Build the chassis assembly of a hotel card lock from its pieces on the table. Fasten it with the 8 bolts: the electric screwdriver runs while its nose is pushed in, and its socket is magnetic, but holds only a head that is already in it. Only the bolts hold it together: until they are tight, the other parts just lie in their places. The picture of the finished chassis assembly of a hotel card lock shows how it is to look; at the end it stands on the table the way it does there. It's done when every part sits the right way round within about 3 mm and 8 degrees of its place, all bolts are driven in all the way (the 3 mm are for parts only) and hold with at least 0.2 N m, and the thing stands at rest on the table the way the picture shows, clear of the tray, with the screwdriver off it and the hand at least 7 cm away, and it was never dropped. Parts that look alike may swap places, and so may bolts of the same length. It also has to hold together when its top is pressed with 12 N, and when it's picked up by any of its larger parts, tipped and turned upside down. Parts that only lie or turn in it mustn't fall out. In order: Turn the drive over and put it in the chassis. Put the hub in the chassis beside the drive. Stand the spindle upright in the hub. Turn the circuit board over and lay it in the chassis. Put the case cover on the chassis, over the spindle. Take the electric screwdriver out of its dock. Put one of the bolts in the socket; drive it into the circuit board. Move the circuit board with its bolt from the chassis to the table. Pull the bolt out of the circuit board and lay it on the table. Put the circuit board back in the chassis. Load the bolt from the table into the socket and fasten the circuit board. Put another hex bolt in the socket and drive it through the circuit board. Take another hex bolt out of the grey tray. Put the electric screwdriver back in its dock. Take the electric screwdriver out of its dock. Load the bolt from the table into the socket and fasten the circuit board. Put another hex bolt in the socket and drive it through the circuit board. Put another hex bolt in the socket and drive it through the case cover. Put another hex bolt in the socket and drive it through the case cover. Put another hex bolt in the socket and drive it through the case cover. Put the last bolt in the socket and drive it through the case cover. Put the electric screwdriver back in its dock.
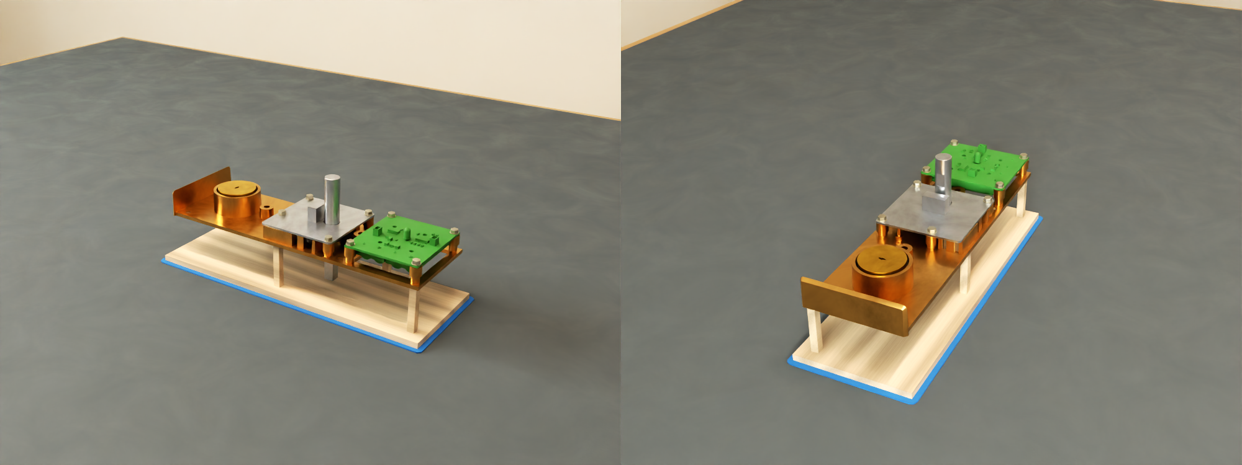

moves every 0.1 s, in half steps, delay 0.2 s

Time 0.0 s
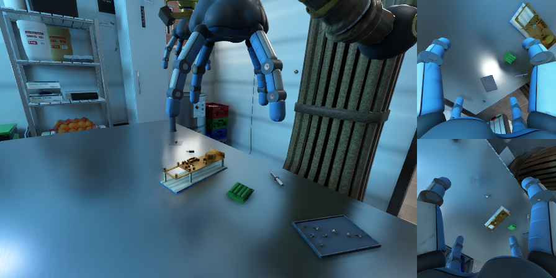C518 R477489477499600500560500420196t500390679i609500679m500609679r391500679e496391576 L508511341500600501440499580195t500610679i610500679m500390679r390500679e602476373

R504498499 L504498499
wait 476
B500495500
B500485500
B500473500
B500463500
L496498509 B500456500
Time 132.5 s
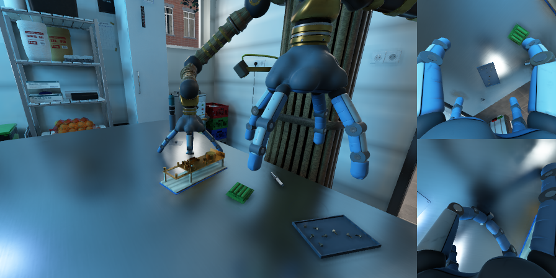C518 R479584454499600500504500400006t500488662i636500666m500513662r364500666e477486556 L541532338500600501440499580195t500610679i610500679m500390679r390500679e645476343

hold
hold
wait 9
R500496502
R500490502
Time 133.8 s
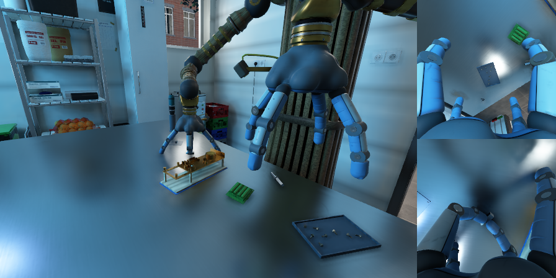C518 R479584454499600500504500400006t500488662i631500669m500513662r370500669e477486556 L541532338500600501440499580195t500610679i610500679m500390679r390500679e645476343

R500482502
R500470500500498500500
R501456496
R502444491500496500500
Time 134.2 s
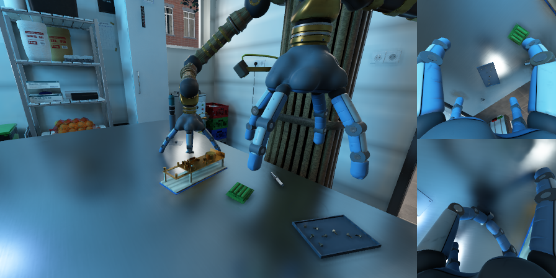C518 R479581455499600500504500400005t500488662i630500670m500513662r370500670e476484556 L541532338500600501440499580195t500610679i610500679m500390679r390500679e645476343

R504432487500492500500
R504424479500490500500
R507422472502486500500e467464466
R507430462502480500500
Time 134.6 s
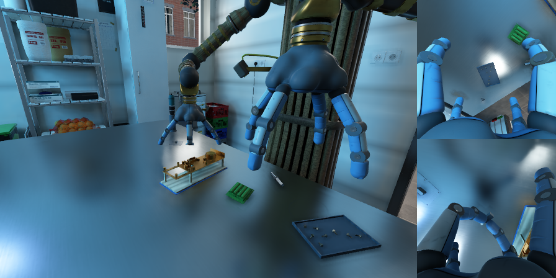C518 R479568452499600500509500400005t500488662i630500670m500513662r370500670e472480555 L541532338500600501440499580195t500610679i610500679m500390679r390500679e645476343

R507444452500474500500
R511462443500470498500
R512478437500468498500
R511490433500466500500m500498499
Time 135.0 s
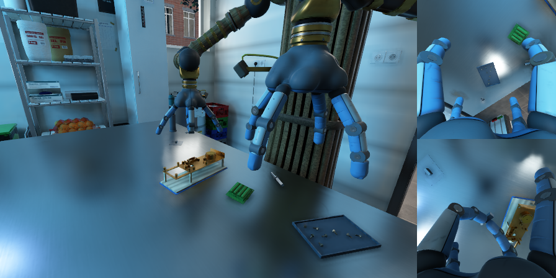C518 R481554442499600500525500403005t500488662i630500670m500513662r370500670e465473544 L541532338500600501440499580195t500610679i610500679m500390679r390500679e645475343

R511498431498464500500
R511506431498464500500e491482422
R511516433498466500500m500497499
R510526437498468500500
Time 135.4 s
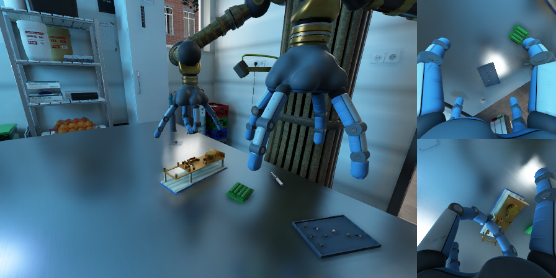C518 R483553427500600500550500413005t500488662i630500670m500513663r370500670e462469526 L541532338500600501440499580195t500610679i610500679m500390679r390500679e645475343

R508538446498472500500
R506542460498478500500t500502499m500497498
R504538477496486501500
R502530489496494501500
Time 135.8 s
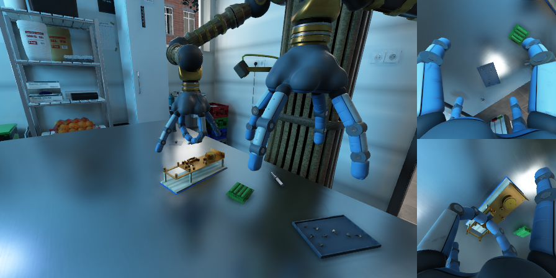C518 R485560413500600501569501428005t500488662i630500670m500513663r370500670e464469512 L541532338500600501440499580195t500610679i610500679m500390679r390500679e645475343

R500520500498498500500
R500510502
hold
hold
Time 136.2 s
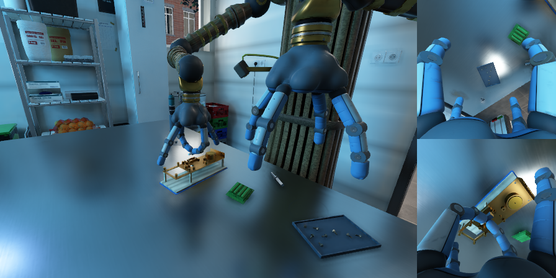C518 R486566410500600500573500431005t500488663i630500670m500513663r370500670e466471511 L541532338500600501440499580195t500610679i610500679m500390679r390500679e645475343

hold
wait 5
Rm500496497
hold
hold
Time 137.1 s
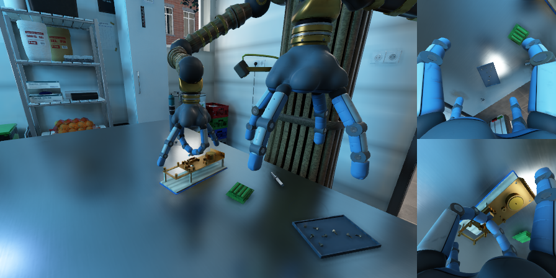C518 R486566410500600500572500431005t500488663i630500670m500513663r370500670e466471511 L541532338500600501440499580195t500610679i610500679m500390679r390500679e645475343

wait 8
Rm500497498
hold
hold
hold
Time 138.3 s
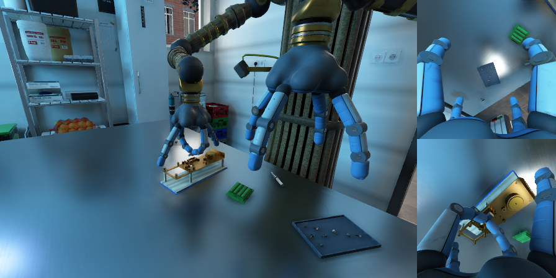C518 R486566410500600500572500431005t500488663i630500670m500513663r370500670e466471511 L541532338500600501440499580195t500610679i610500679m500390679r390500679e645475343

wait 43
R498504502
R498512502497500496500e500504502
R498516502495500495500
R498512502
R503506504
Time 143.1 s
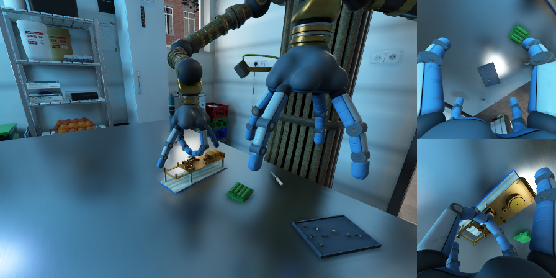C518 R485568410502600498572497431005t500488663i630500670m500513663r370500670e466472512 L541532338500600501440499580195t500610679i610500679m500390679r390500679e645476343

R505504503
hold
R501500504
R499500504
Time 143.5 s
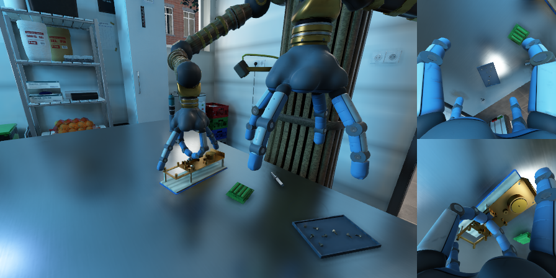C518 R486570410502600498572497431005t500488663i630500670m500513663r370500670e466473512 L541532338500600501440499580195t500610679i610500679m500390679r390500679e645476343

hold
R498500502
hold
R500500500
